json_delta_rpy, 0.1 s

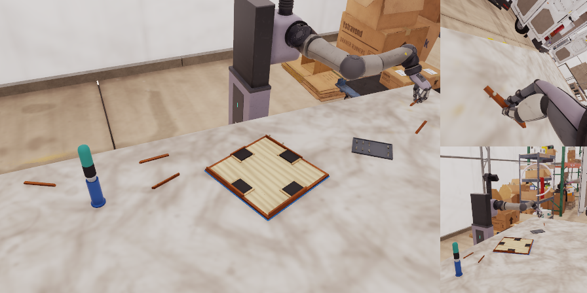R 436 -487 92, -1 1 -100, 34 -94 -1, 1, tips 13 30 105, 21 44 106, 6 45 106, -8 36 48. Base. Camera -816 -1488 914, 28 74 -61, 94 -35 0

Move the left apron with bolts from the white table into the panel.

{"arm": {"position": {"x": -0.4, "y": 0.0, "z": 0.2}, "grip": 0.00}, "base": {"forward": -4.1, "left": 0.0, "turn_left": 0.0}}
